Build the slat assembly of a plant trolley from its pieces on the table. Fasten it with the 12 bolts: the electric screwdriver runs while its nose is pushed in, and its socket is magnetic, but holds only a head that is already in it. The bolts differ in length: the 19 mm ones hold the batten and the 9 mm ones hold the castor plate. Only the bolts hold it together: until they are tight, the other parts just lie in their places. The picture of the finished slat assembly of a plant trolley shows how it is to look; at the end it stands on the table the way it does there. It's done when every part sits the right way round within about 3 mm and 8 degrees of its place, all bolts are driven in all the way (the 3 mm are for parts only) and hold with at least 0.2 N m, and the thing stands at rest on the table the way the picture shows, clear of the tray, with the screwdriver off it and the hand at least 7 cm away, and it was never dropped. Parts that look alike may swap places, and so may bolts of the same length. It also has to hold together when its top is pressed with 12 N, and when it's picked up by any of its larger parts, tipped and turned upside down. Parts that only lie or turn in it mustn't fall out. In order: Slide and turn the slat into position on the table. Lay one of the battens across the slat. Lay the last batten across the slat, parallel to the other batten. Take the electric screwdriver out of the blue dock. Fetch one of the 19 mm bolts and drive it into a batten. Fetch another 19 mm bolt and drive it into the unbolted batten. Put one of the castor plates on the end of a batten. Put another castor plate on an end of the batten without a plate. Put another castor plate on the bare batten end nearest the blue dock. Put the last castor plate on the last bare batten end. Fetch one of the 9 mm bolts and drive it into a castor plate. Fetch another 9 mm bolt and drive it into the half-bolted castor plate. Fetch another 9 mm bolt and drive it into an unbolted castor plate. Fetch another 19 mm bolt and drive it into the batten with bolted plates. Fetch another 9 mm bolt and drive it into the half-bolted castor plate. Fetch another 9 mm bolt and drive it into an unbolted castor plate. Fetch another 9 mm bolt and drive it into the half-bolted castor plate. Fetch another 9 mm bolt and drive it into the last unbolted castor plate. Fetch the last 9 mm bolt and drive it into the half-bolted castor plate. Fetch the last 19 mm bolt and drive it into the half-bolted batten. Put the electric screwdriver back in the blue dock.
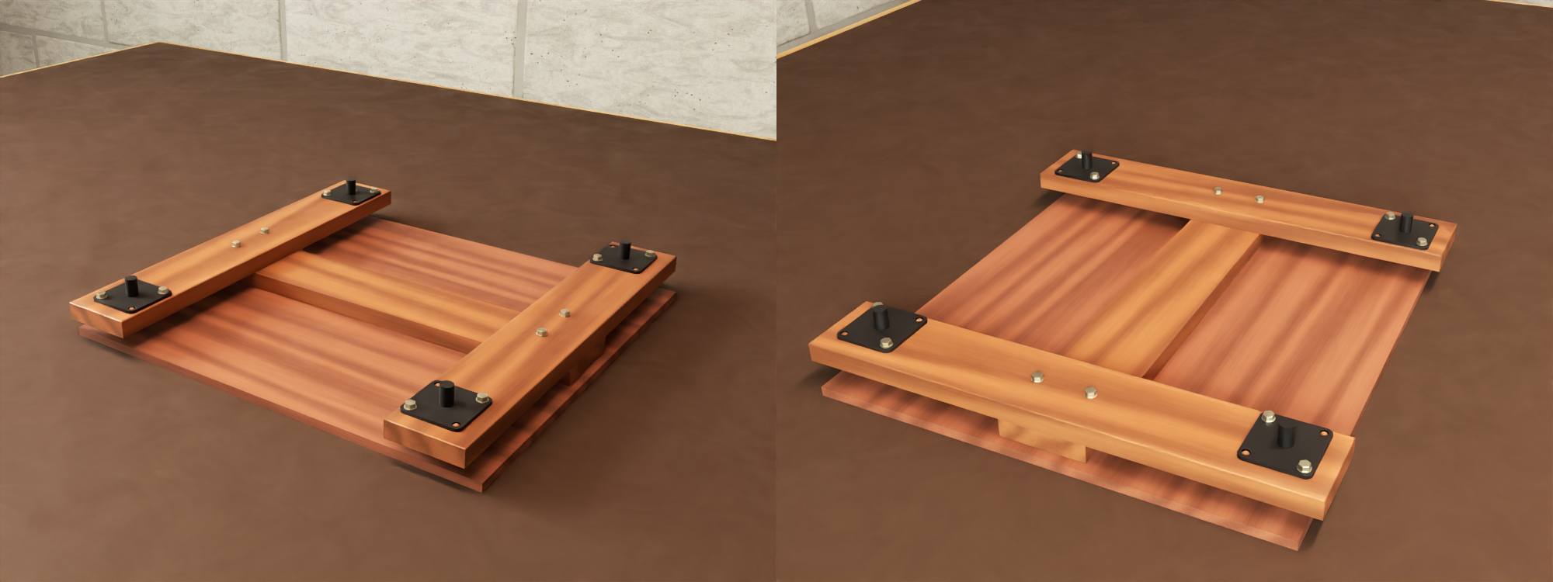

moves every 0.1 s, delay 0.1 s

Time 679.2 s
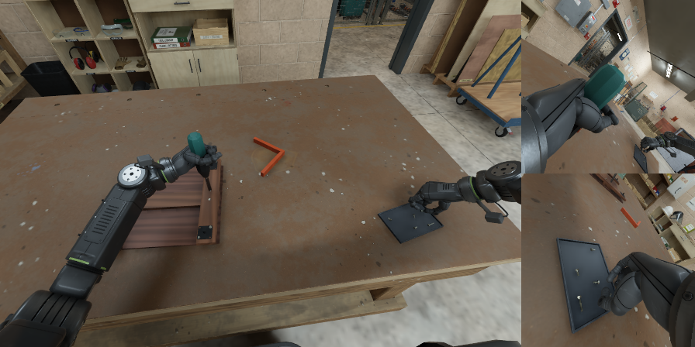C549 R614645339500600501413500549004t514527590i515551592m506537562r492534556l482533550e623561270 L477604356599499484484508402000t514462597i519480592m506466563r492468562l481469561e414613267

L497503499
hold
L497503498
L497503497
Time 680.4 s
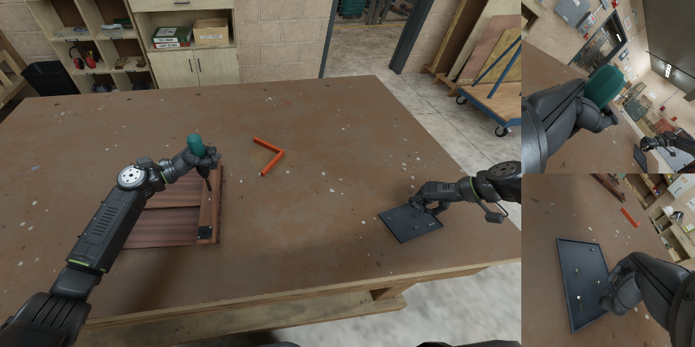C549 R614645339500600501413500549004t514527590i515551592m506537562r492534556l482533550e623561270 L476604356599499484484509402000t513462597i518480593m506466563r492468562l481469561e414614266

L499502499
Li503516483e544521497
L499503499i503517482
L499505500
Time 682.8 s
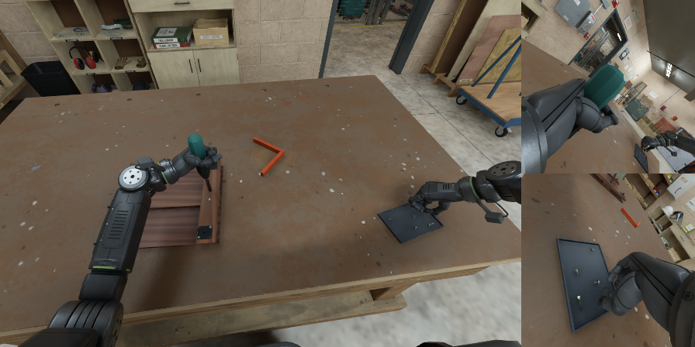C549 R614645339500600501413500549004t514527590i515551592m506537562r492534556l482533550e623561270 L477605356599500484484509402000t513462597i518480593m506466563r492468562l481469561e427619266

Li504518481
hold
Li503516483
Li503517482
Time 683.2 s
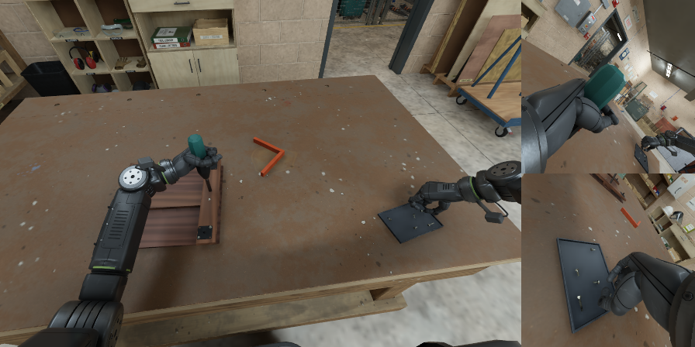C549 R614645339500600501413500549004t514527590i515551592m506537562r492534556l482533550e623561270 L477605356599500484484509402000t513462597i518480593m506466563r492468562l481469561e427619266

hold
hold
hold
hold
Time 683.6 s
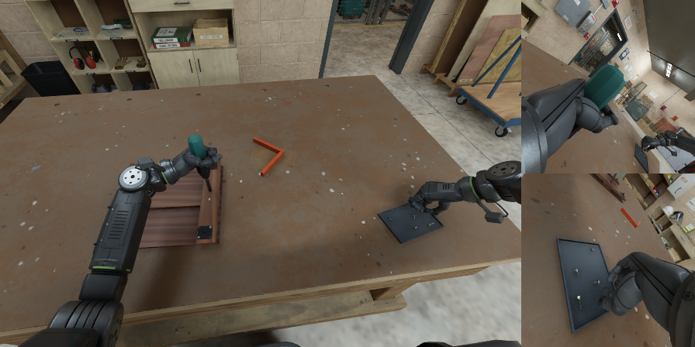C549 R614645339500600501413500549004t514527590i515551592m506537562r492534556l482533550e623561270 L477605356599500484484509402000t513462597i518480592m506466563r492468562l481469561e427619266

hold
L499504499
hold
hold
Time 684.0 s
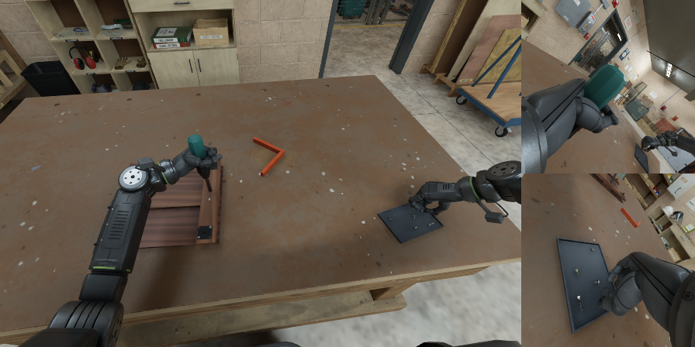C549 R614645339500600501413500549004t514527590i515551592m506537562r492534556l482533550e623561270 L477605356599500484484509402000t513462597i518480592m506466563r492468562l481469561e427619266

Li503516483
hold
hold
hold
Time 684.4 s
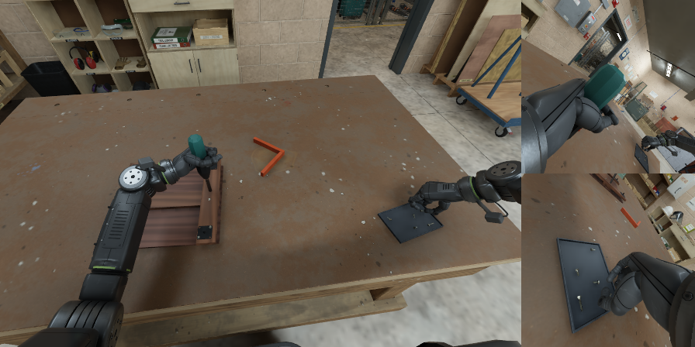C549 R614645340500600501413500549004t514527590i515551592m506537562r492534556l482533550e622561270 L477605356599500484484509402000t513462597i518480592m506466563r492468562l481469561e427619266

hold
hold
hold
hold
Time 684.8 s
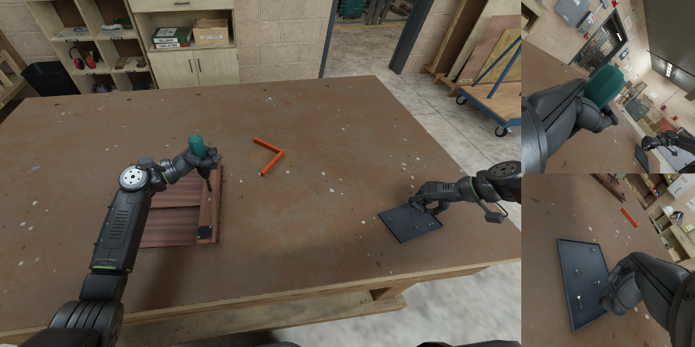C549 R614645340500600501413500549004t514527590i515551592m506537562r492534556l482533550e622561270 L477605356599500484484509402000t513462597i518480592m506466563r492468562l481469561e427619266

Li503516484
hold
hold
Li504517481e512504499
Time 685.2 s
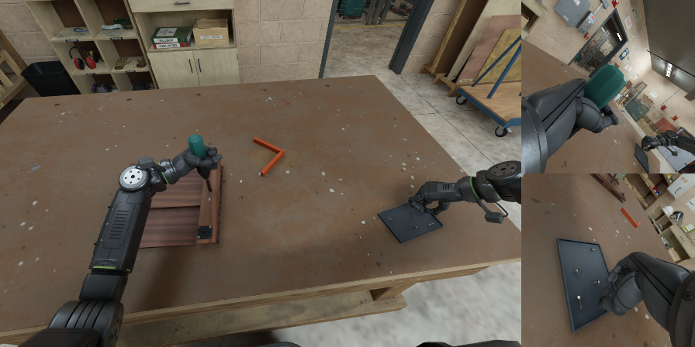C549 R614645340500600501413500549004t514527590i515551592m506537562r492534556l482533550e622561270 L477605356599500484484509402000t513462597i518480593m506466563r492468562l481469561e427619266

hold
Li504517482
Li503516484
L499505499
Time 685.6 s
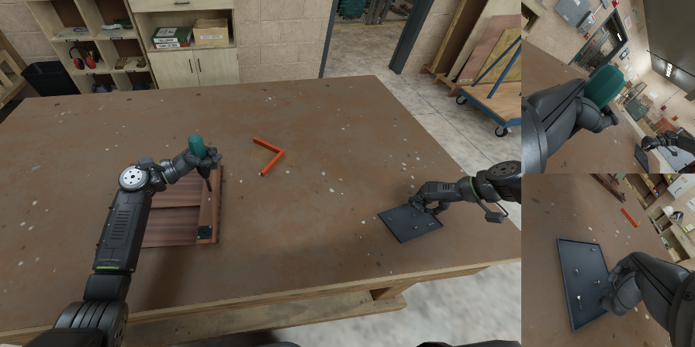C549 R614645340500600501413500549004t514527590i515551592m506537562r492534556l482533550e622561270 L477605356599500484484509402000t514462597i519480592m506466563r492468562l481469561e429620266

hold
Li504518481
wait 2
R499500500499499500500
R498501499500496500500
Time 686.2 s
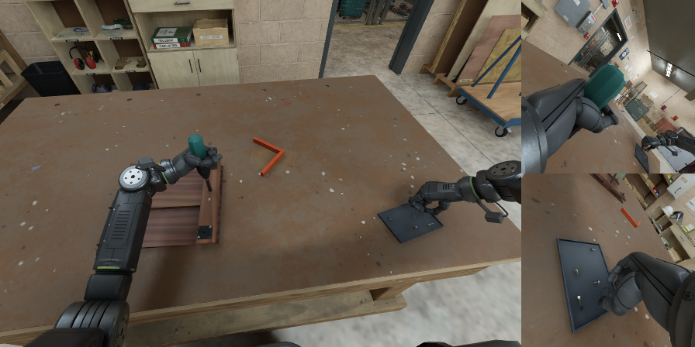C549 R614645340500600501413500549004t514527590i515551592m506537562r492534556l482533550e622561270 L477605356599500484484509402000t513462597i518480593m506466563r492468562l481469561e429620266

R497502499500492500500 Li503517482
R496502498500486500500
R495503497500481500500 L498504499
R495504497500478500500
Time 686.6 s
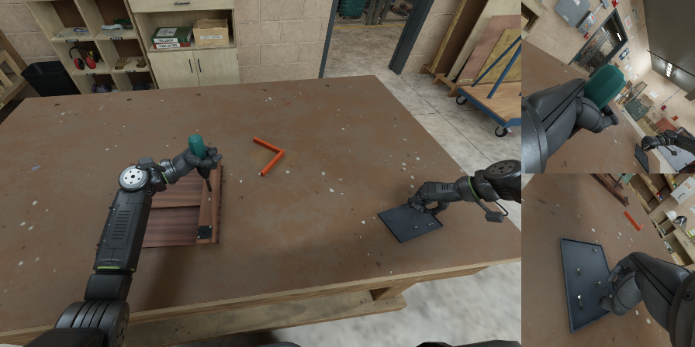C549 R614646339500600501409500542004t514527590i515551592m506537562r492534556l482533550e622562272 L477605356599500484484509402000t513462597i518480592m506466563r492468562l481469561e429620266

R494505497500476500500
R494505497499476500500
R494505496499477500500
R495504497499480500500
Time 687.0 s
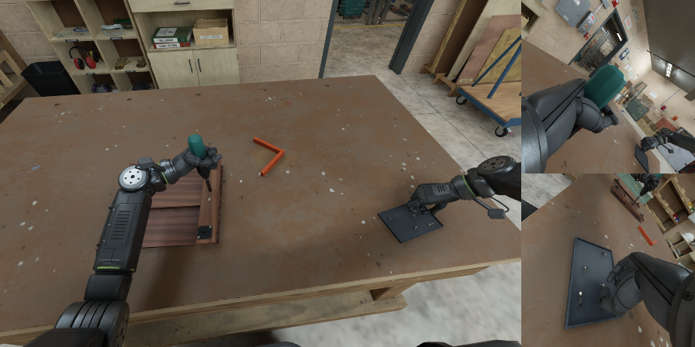C549 R612647338500600501402499519004t514527590i515551592m506537562r492534556l482533550e619564277 L477605356599500484484509402000t513462597i518480592m506466563r492468562l481469561e429620266

R496505498500484500500
R497508498 Li503516483
R497510499500495499500
hold
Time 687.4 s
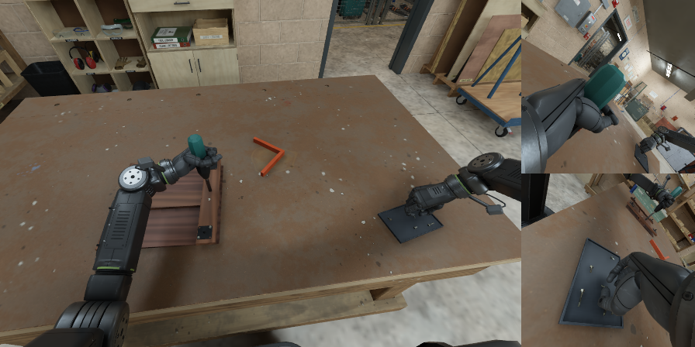C549 R611649338499600500400499500004t514527590i515551592m506537562r492534556l482533550e616567281 L477605356599500484484509402000t513462597i519480592m506466563r492468562l481469561e429620266

hold
hold
R499500499500500500500
hold
hold
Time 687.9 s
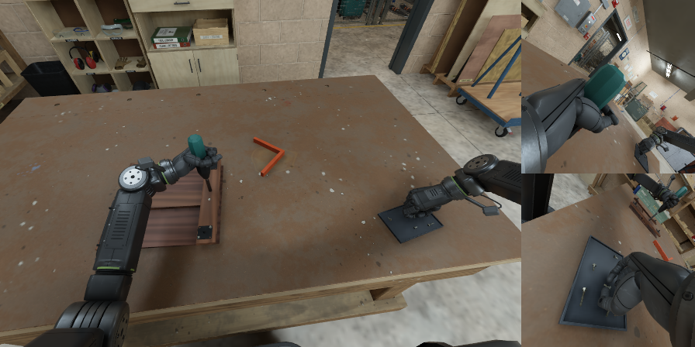C549 R611651338500600500400500498004t514527590i515551592m506537562r492534556l482533550e615568282 L477605356599500484484509402000t513462597i519480592m506466563r492468562l481469561e429620266

Li503516484
hold
hold
Li504517481
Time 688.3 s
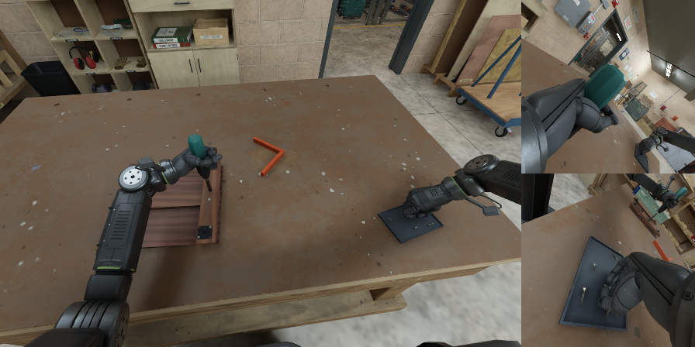C549 R611651338500600500400500498004t514527590i515551591m506537562r492534556l482533550e615568282 L477605356599500484484509402000t513462597i518480593m506466563r492468562l481469561e429620266

R499501500 Li504518481
hold
R499500500t500502500i500499500 Li503516483
Rt500502499i500498499 Li504517482
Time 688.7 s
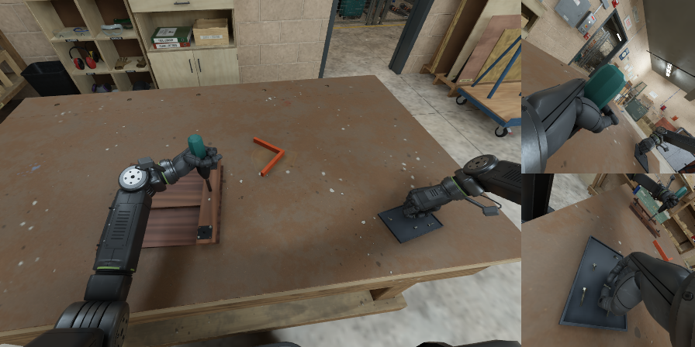C549 R611651338500600500400500498004t514527590i515551591m506537562r492534556l482533550e615568282 L477605356599500484484509402000t513462597i518480593m506466563r492468562l481469561e430620266

Rt501505498i501496498m500500498r500500498l500500499
Rt501505498i501495498m500500497l501500498
Rr500500497
R499499499t500498502i499502502m500500502r500500501l500500501 Li503517482
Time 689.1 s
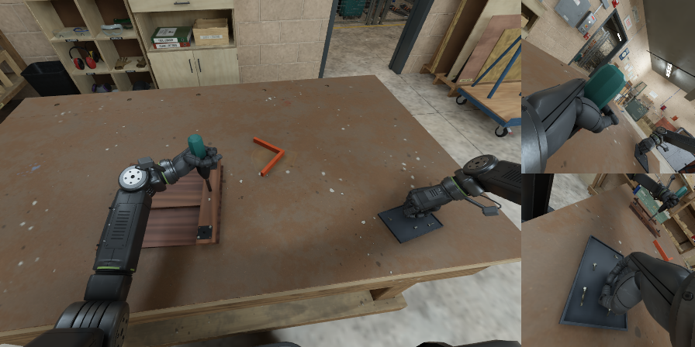C549 R611652338500600500400500498000t515531589i516548590m506537560r492534554l482533549e615568282 L477605356599500484484509402000t513462597i519480592m506466563r492468562l481469561e429620266

R499500499t499498502i499502502
Rt500499501i500500501
R499501500t500503498i500496499m500500499r500500499l500500499
Rt501505498i501495498m500500497r500500497l501500498
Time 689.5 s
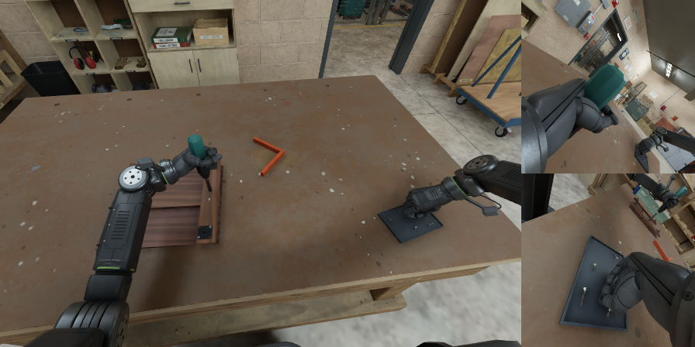C549 R611652338500600500400500498000t515531590i516548591m506537562r492534555l482533549e615568282 L477605356599500484484509402000t513462597i518480592m506466563r492468562l481469561e429620266

L499505500
R500500499m500500497l501500498
Rt500503499m500500497r500500498l500500498
Ri500497499r500500498
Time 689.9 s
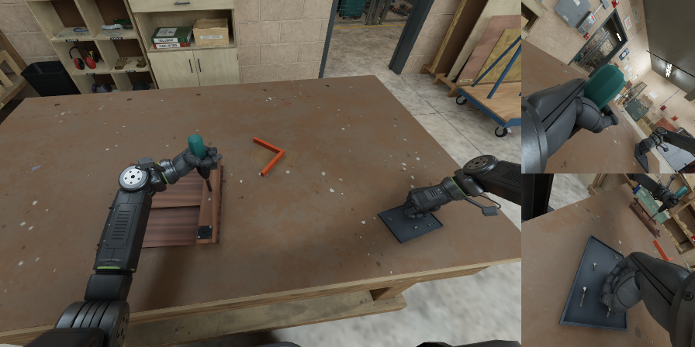C549 R611652338500600500400500498000t515534589i516545590m506537559r492534553l483533547e615568283 L477605356599500484484509402000t513462597i519480592m506466563r492468562l481469561e430620266

Rm500500497r500500498l500500498
R499500500r500500498 Li503516483
Ri501496499m500500498r500500498l500501498 Li503516484
Rt500503499m500500498r500501498
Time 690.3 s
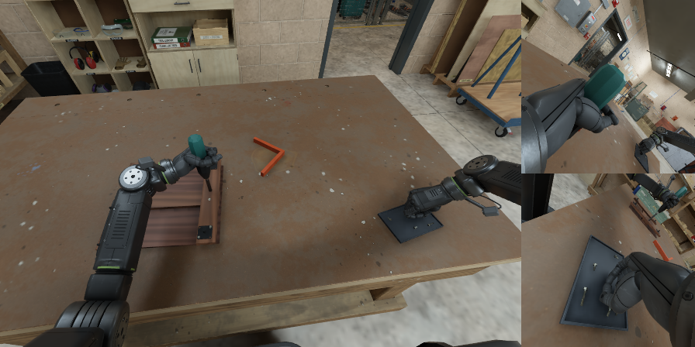C549 R611652338500600500400500498000t515534589i516545590m506537555r492534550l482533545e615568282 L477605356599500484484509402000t514462597i519480592m506466563r492468562l481469561e430620266

L499504499i504517483
Rm500501498r500501499l500501499 Li504518481
Rt500504498i500496498r500501499
Re502529483
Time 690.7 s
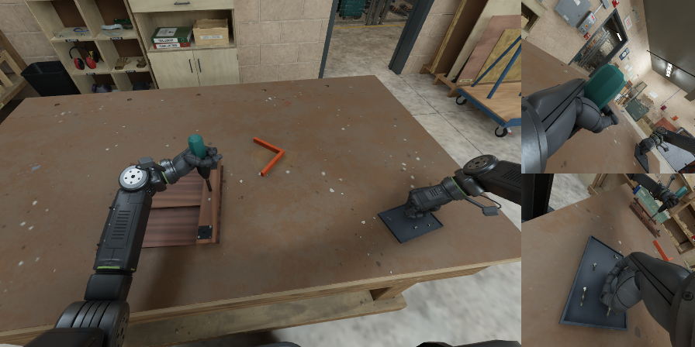C549 R611652338500600500400500498000t515534589i516545591m506537553r492534548l482534544e615568283 L477605356599500484484509402000t513462597i518479593m506466563r492468562l481469561e430620266

R499500499t500503499i500497499
R500498498r500501499
R504496498t500502499i500498499m500500501r500501500
R503493499l500500501 Li504517482
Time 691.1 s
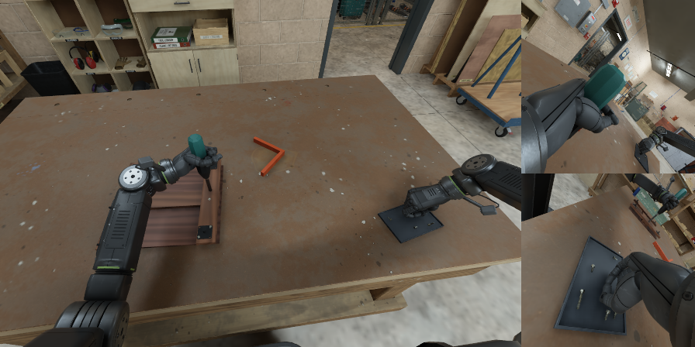C549 R610651338499600500400499497000t515534589i516545591m506538553r492535548l482535543e616574279 L477605356599500484484509402000t513462597i519480592m506466563r492468562l481469561e430620266

R500490500t500502499m500500502r500500501 Li503517483
R499487499
R499486499i500499499m500499502r500499501 Li504517481
R499484499t500501500l501499501 Li504518480
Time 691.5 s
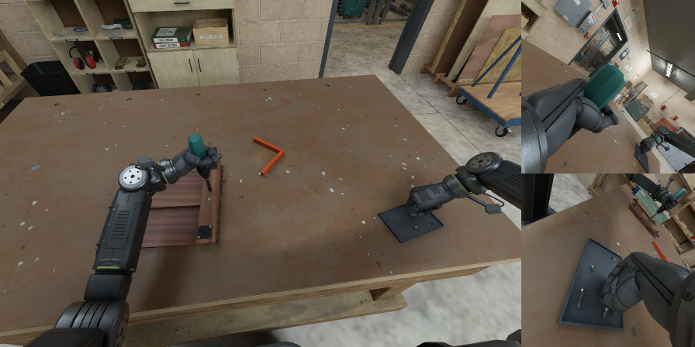C549 R611649338500600500400500498000t515533589i516545591m506538554r492536548l482535544e617574277 L477605356599500484484508402000t513462597i518479593m506466563r492468562l481469561e429620266

R499486500r500500501 L499505499
Ri500498499 Li503516483
hold
hold
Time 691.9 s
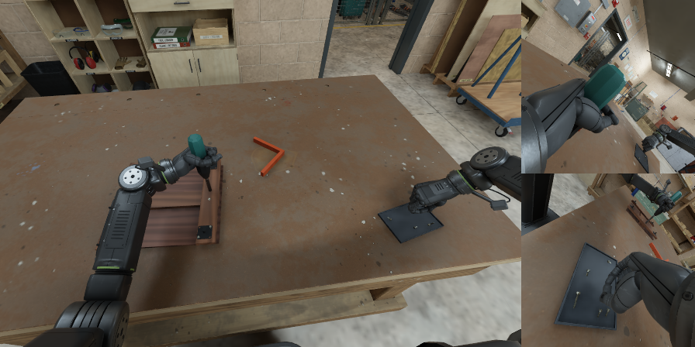C549 R611645338500600500400500498000t515534589i516545591m506537555r492535549l482534545e618572276 L477605356599500484484509402000t514462597i519480592m506466563r492468562l481469561e429620266

Li503517483
hold
Rm500500501
Li504518480
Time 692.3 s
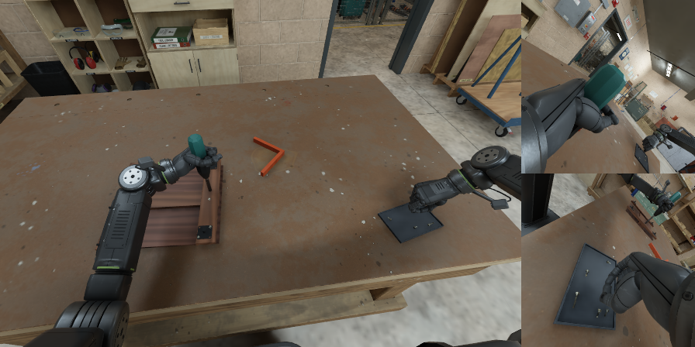C549 R611644338500600500400500498000t515534590i516545591m506537555r492535549l482534545e618572276 L477605356599500484484509402000t513462597i518479593m506466563r492468562l481469561e429620266

hold
hold
Li504517482
hold
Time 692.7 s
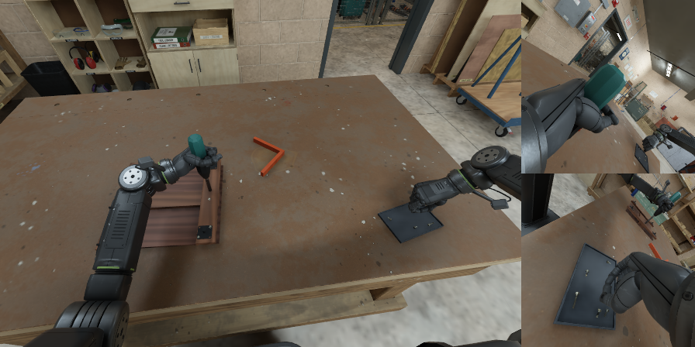C549 R611645338500600500400500498000t515534590i516545591m506537556r492535549l482534545e618572276 L477605356599500484484509402000t514462597i519480592m506466563r492468562l481469561e429620266

hold
hold
hold
Li503517482
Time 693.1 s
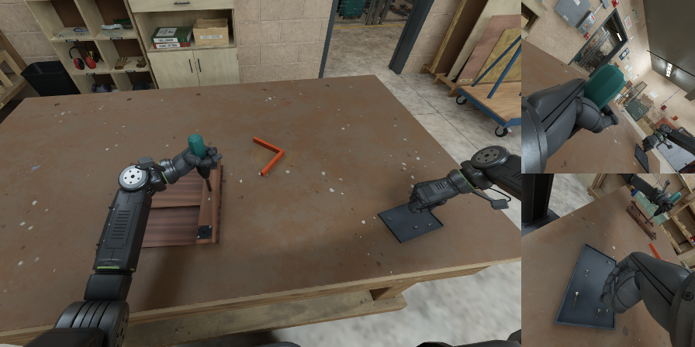C549 R611644338500600500400500498000t515534590i516545591m506537556r492535549l482534545e618572276 L477605356599500484484509402000t514462597i519480592m506466563r492468562l481469561e429620266

hold
hold
hold
hold
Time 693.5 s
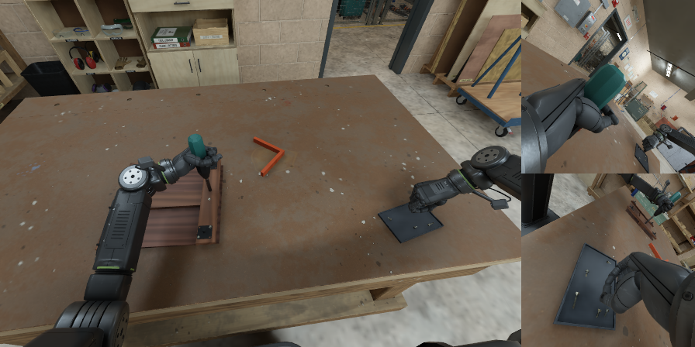C549 R611645338500600500400500498000t515534590i516545591m506537556r492535549l482534545e618572276 L477605356599500484484509402000t513462597i518480592m506466563r492468562l481469561e429620266

hold
hold
hold
hold
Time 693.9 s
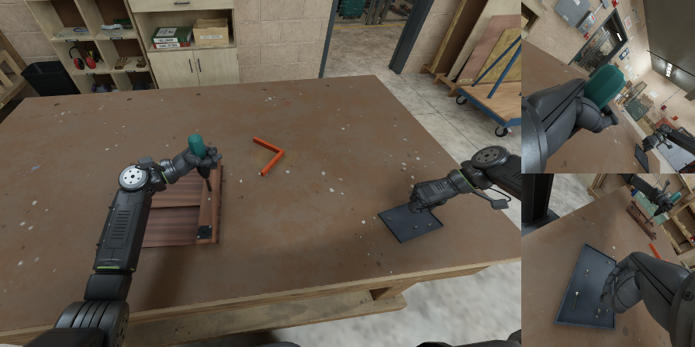C549 R611645338500600500400500498000t515534590i516545591m506537556r492535549l482534545e618572276 L477605356599500484484509402000t513462597i519480592m506466563r492468562l481469561e429620266

hold
hold
Li503516483
Rt501502500
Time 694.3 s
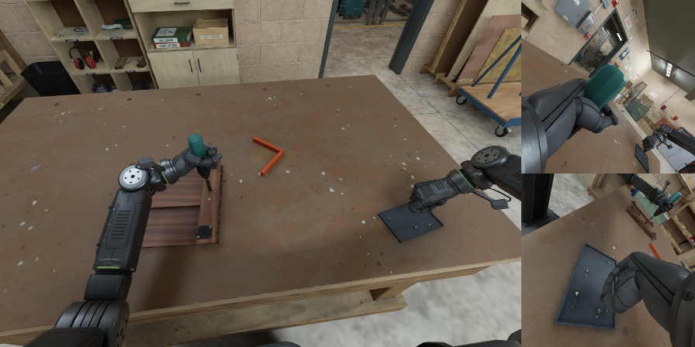C549 R611644338500600500400500498000t515534590i516545591m506537556r492535549l482534545e618572276 L477605356599500484484509402000t514462597i519481592m506466563r492468562l481469561e429620266

hold
hold
hold
hold
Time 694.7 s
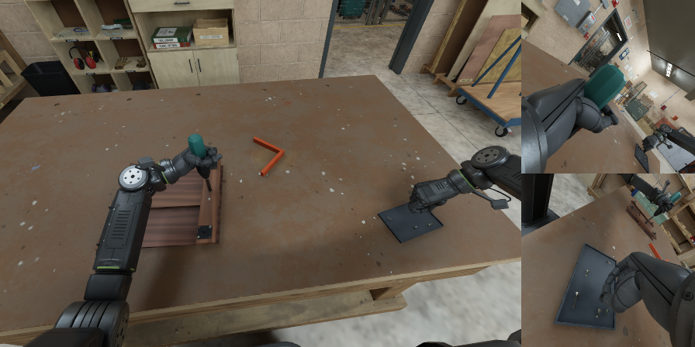C549 R611644338500600500400500498000t515534590i516545591m506537556r492535549l482534545e618572276 L477605356599500484484509402000t513462597i519480592m506466563r492468562l481469561e429620266

hold
hold
hold
hold
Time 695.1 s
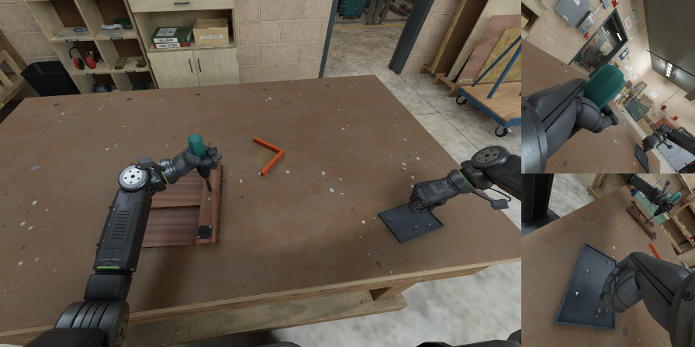C549 R611645338500600500400500498000t515534590i516545591m506537556r492535549l482534545e618572276 L477605356599500484484509402000t514462597i519480592m506466563r492468562l481469561e429620266

Li503516484
Rt500502499 L499504500
R495496498 L501500502497500500500
R490492495500502500500 L504496505495500502500i504518481e493494505
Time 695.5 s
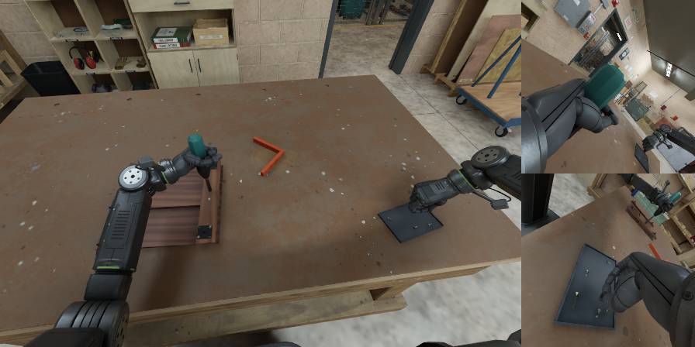C549 R611644338500600500400500498000t515534590i516545591m506537556r492535549l482534545e618572276 L477605356599500484484509402000t513462597i518480593m506466563r492468562l481469561e429620266

R478491490500503500500 L509496510491500505500e486489510
R465492485500505500500 L513499514488500509500
R456494481500507500500 L516504517485499512500
R451495479500508500500 L518507519484499514500
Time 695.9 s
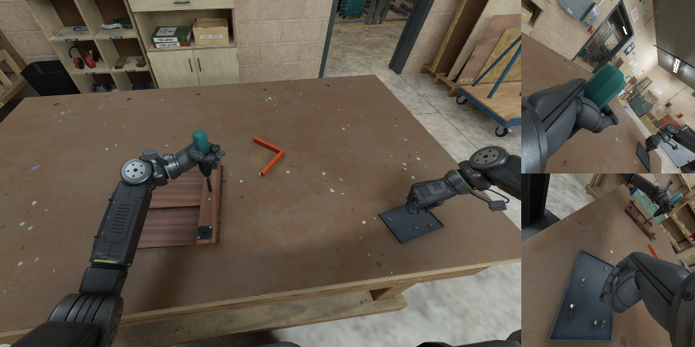C549 R606643335500600500400500501000t515534590i516545591m506537556r492535549l482534545e621569271 L479605358599504484484500401000t513462597i518480593m506466563r492468562l481469561e426617268

R449496479500508501500 L519509520483499515500
R447497479500508501500 L520511521482499516500i504517482
R447497480500508501500 L520510521482499517500
R447498480500508501500 L520508520482499517500
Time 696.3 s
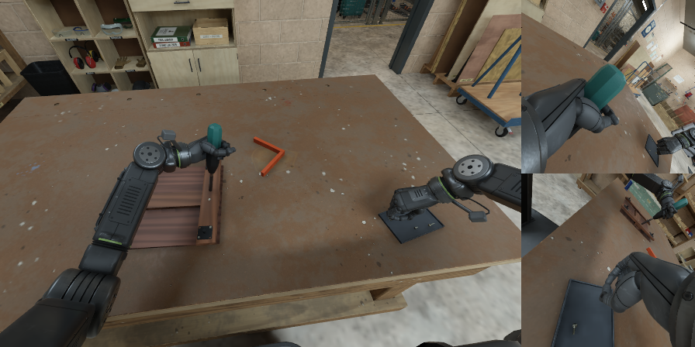C549 R591641329501600500400501509000t515534590i516545591m506537556r492535549l482534545e624564265 L485608365597517482485481403000t513462597i519480592m506466563r492468562l481469561e425611277

R448498481500509501500 L522504514481499516500
R447498481500509501500 L524500507481500516500e507470529
R446498482501509501500 L528502497480501515500e504471525
R445498483501509501500 L531505488480502513500e504473522
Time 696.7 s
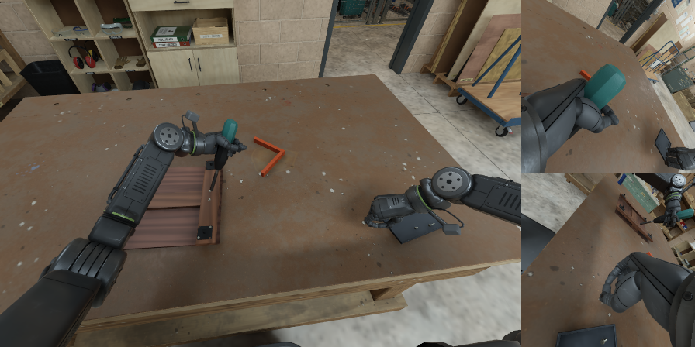C549 R574641324501600499402501518000t515534590i516545591m506537556r492535549l482534545e625563262 L492611369593529477490459409000t513462597i519480592m506466563r492468562l481469561e428603286

R445498484501509501500 L533511482479503512500e506475520
R444498484500510501500 L535516479479504512500i503517483e509475519
R445498485500510501500 L535520477479504512500e513476519
R445498487500511501500 L534524475479504512500e516477518
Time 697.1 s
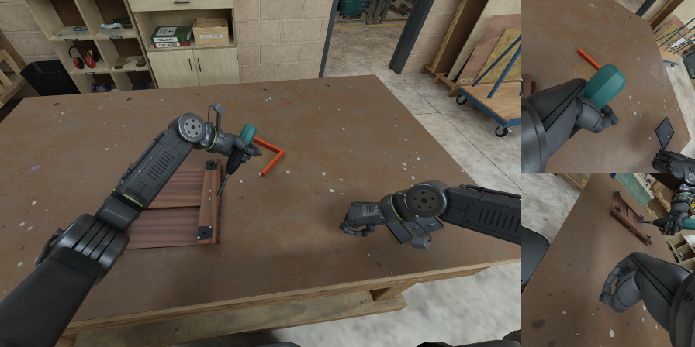C549 R558641319501600500404501528000t515534590i516545591m506537556r492535549l482534545e624565264 L503615365588534467494439421000t513462597i519480592m506466563r492468562l481469561e429595292

R445499488500511501500 L533528473479504512500i504518480e521480516
R444499489500511501500 L532531472479504511500e528483514
R444499491501512501500 L530531473480504511500e531486512
R444499495501513501500e475532528 L527530474481504510500i504517482e533488510
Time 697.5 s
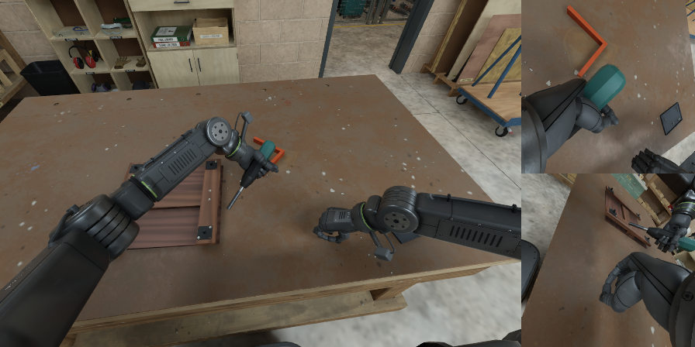C549 R540641316500600499408501539000t515534590i516545591m506537556r492535549l482534545e620571270 L514624356582535455499422438000t513462597i518480592m506466563r492468562l481469561e435589297

R444500498501514500500 L521525478485503509500
R445501501501514500500t499502499 L515519483489502507500e525492505
R446502504500514500500 L508511489
R447502506500514500500 L504505494497501503500
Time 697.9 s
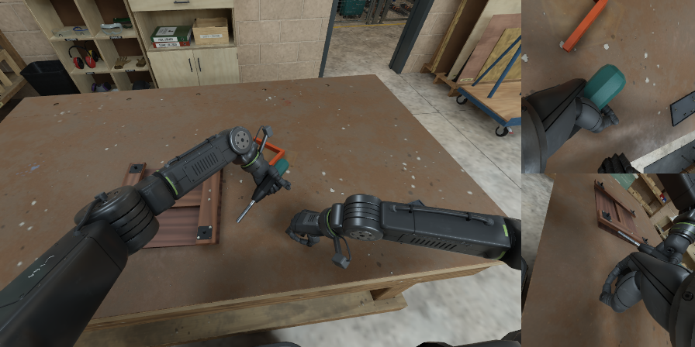C549 R523641315500600499414501551000t515534590i516545591m506537556r492535549l482534545e612582279 L521633349577532446504412453000t513462597i519480592m506466563r492468562l481469561e444587299

R455502506500513500500
R464502505500510500500
R477501503
R488500501501503500500
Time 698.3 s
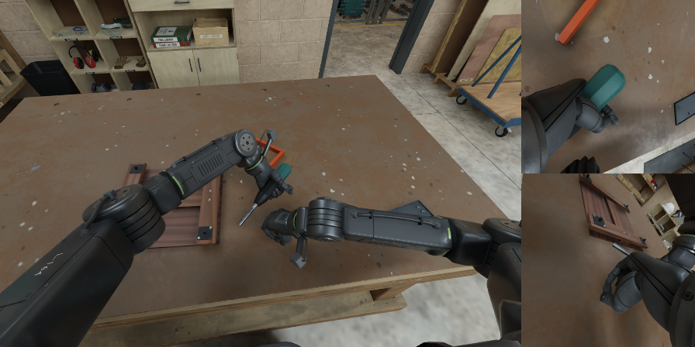C549 R509643317500600498422501563000t514534590i516545591m506537556r492535549l482534545e600593286 L522635347576532444505410456000t513462597i519480592m506466563r492468562l481469561e446586299

Li503517483
L499498498
hold
Rt501502499 Li504518480
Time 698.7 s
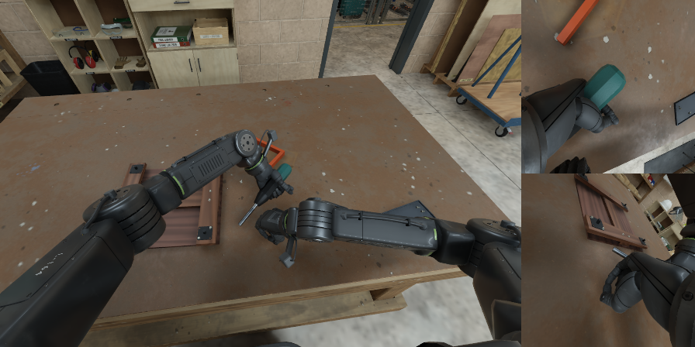C549 R506643318500600499424501565000t514534590i516545591m506537556r492535549l482534545e597595287 L522635347576532444505410456000t513462597i518479593m506466563r492468562l481469561e446586299

hold
hold
Li504517482
hold
hold
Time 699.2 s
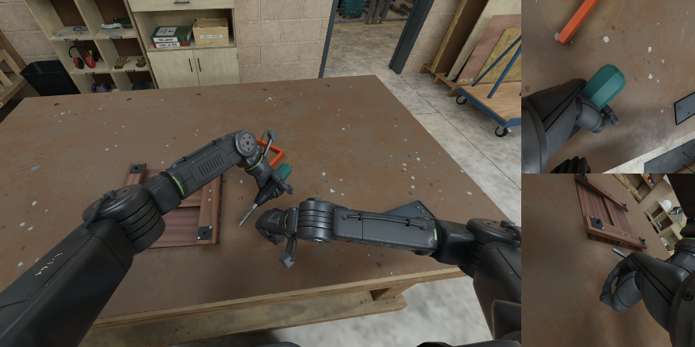C549 R506643318500600499424501565000t515534590i516545591m506537556r492535549l482534545e597595287 L522635347576532444505410456000t513462597i519480592m506466563r492468562l481469561e446586299

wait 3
R495497498
R489493497 Li503517482
R480486497
R472481497i500498500
R465479499500500499500
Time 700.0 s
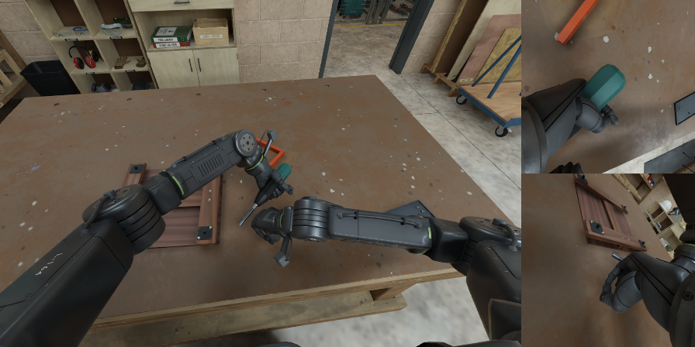C549 R502641318500600499424501565000t515534590i516545591m506537556r492535549l482534545e595596289 L522635347576532444505410456000t513462597i518480592m506466563r492468562l481469561e446586299

R461481503
R458485509
R458490514i501497499
R459495518
